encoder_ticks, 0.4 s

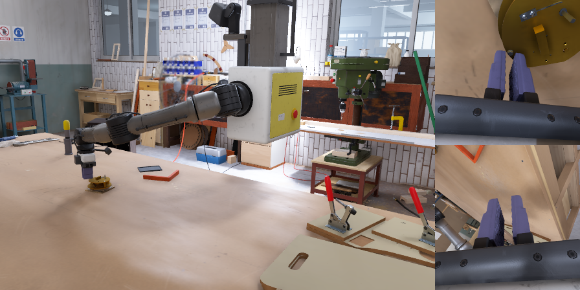R joints 52 60 -39 100 108 -93 54, 489 -324 265, -7 60 -80, -34 -77 -54, 14. L joints 70 37 -81 54 79 -78 85, 651 377 61, 0 1 -100, -93 38 0, 10. Torso joints 318. Base. Camera -712 1331 557, 56 -80 -22, -81 -58 1
2636,2733,1602,3182,3279,995,2660,14,2839,2474,1126,2664,2944,1166,3010,10,318,0,0,2048

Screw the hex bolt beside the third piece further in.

2636,2733,1602,3182,3279,995,2660,14,2829,2481,1142,2678,2931,1160,3193,10,318,0,0,2048
